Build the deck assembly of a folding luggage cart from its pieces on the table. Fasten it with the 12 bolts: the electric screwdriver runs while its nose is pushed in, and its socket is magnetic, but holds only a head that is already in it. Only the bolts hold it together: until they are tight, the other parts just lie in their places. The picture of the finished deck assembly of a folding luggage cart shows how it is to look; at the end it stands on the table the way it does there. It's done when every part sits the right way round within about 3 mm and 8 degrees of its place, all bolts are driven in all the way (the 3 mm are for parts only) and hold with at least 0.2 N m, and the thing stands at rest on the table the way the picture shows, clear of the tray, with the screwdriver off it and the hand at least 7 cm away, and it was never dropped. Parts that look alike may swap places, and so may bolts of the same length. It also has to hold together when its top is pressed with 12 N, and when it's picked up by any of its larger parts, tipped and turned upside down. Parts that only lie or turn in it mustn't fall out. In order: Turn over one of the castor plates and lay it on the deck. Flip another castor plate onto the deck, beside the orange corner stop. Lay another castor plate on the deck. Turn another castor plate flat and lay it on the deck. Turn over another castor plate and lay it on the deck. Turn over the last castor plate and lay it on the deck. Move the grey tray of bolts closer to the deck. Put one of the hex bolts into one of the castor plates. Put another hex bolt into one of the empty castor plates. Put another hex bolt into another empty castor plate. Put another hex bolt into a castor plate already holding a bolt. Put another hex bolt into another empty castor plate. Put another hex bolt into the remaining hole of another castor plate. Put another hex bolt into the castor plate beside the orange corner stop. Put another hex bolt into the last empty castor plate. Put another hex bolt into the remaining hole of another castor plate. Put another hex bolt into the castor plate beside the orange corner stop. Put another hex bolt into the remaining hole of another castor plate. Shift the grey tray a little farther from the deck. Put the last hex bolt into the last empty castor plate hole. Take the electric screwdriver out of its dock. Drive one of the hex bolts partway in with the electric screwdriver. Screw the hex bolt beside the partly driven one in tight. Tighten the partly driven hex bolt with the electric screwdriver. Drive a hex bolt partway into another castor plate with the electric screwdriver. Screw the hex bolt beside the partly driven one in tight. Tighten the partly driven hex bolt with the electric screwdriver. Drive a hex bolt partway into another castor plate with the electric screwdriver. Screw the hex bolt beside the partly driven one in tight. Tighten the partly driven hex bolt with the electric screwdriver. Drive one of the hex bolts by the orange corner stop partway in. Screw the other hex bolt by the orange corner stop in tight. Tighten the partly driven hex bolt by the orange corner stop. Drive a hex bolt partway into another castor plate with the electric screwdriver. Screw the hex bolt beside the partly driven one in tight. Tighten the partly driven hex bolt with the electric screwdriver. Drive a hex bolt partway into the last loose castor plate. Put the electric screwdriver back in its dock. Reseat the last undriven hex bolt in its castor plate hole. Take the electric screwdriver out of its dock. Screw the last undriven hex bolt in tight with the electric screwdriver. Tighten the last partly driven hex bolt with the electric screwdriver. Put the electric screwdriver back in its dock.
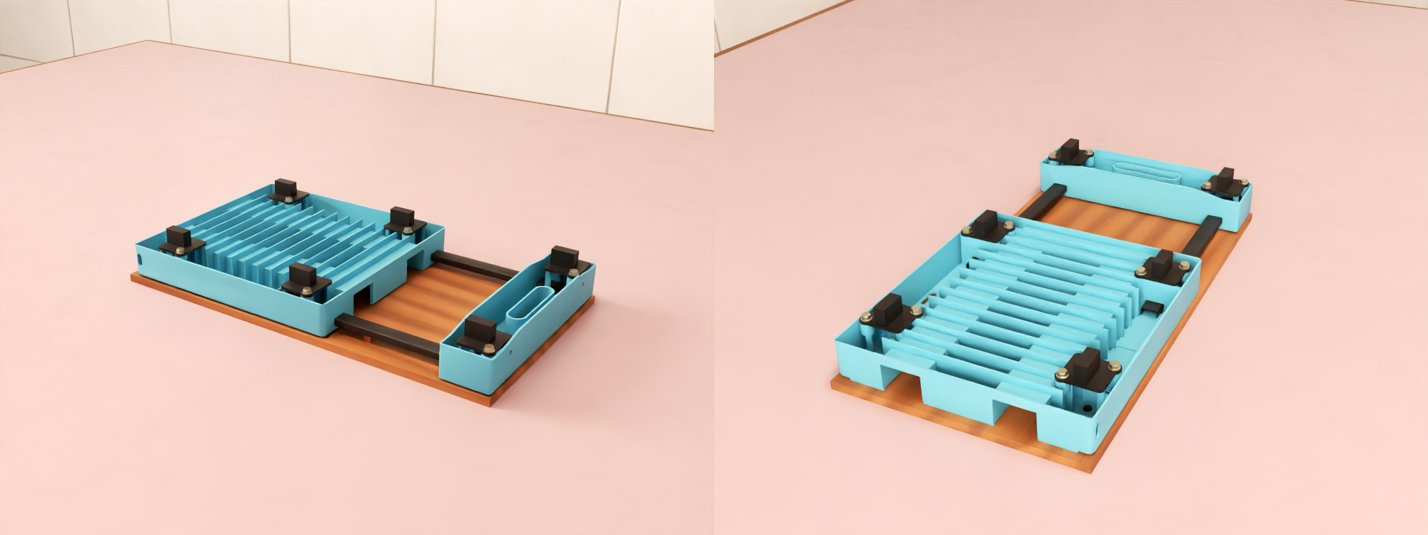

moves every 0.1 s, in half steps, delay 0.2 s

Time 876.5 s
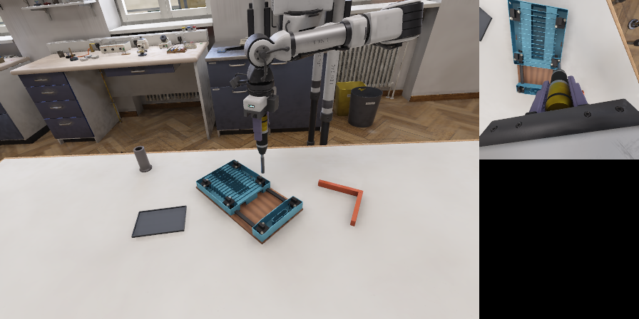C536 R507596408499600501546500589034e596532426

R499510502
R499506502
R500506500
R502508501
R500512500
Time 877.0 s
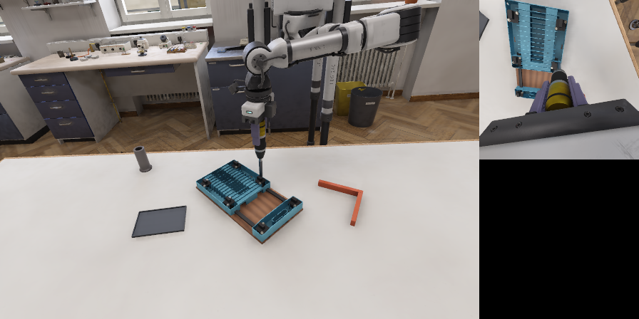C536 R506599409499600501546500589034e595533425

R500512500
R500510500
R502508501
hold
hold
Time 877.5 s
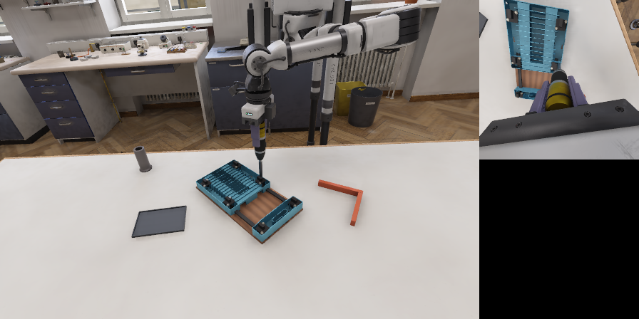C536 R506600409499600501546500589034e595534425

hold
R500508500
hold
hold
hold
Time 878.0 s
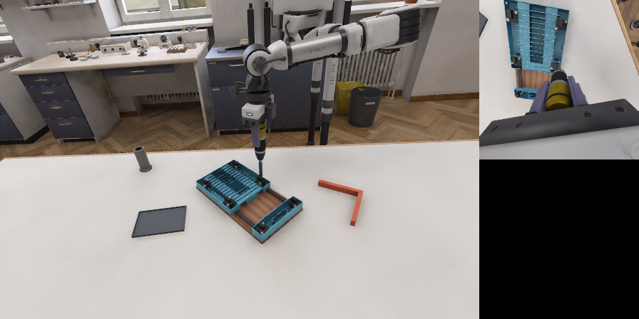C536 R506601409499600501546500589034e595534425

hold
R502508501
hold
hold
hold
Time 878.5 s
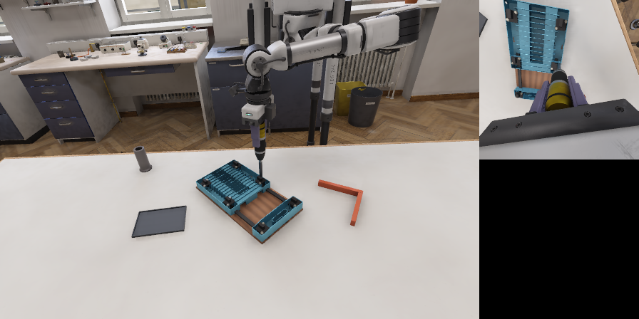C536 R506601409499600501546500589034e595534425

hold
R500508500
hold
hold
hold
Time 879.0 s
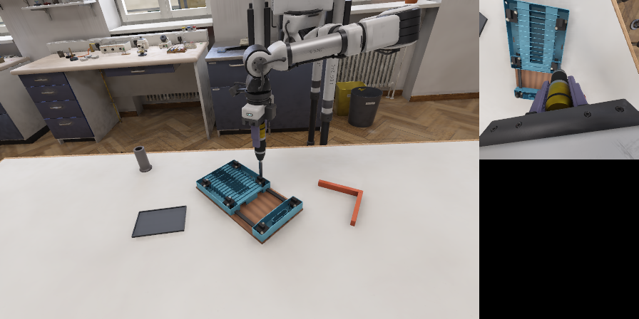C536 R506601409499600501546500589034e595534425

R502508501
hold
hold
hold
R500508500
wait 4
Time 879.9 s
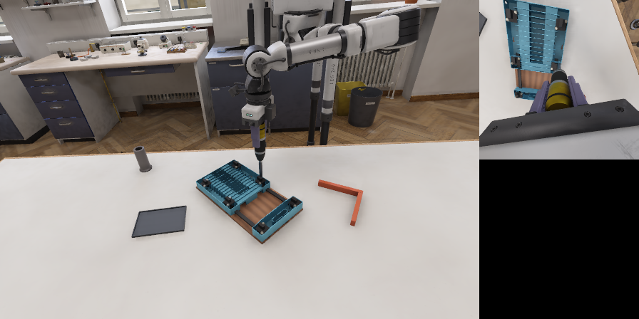C536 R506601409499600501546500589034e595534425

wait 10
R502508501
R509506502500500506500
R517502504498500514500
R527502505496500523500
R536506507494500529500
R540510508494500532500
R540512508493500533500
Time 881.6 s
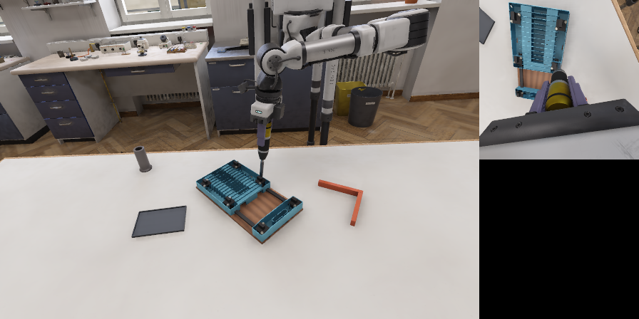C536 R511601410483599498545510589034e609539433

R536514507496500530500
R532514506495500527500
R522512505497500519500
R512506502498500509500
R503498503
